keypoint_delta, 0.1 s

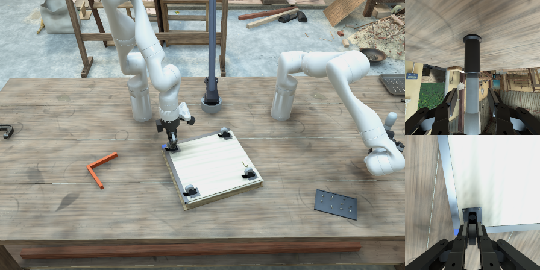R -124 965 977, 0 100 1, 27 1 -96, 15. L 702 919 952, 44 42 79, -87 0 49, 54. Camera 1812, 0 69 73, 100 0 0

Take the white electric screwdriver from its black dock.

R500503500504499486496499514 L500500500
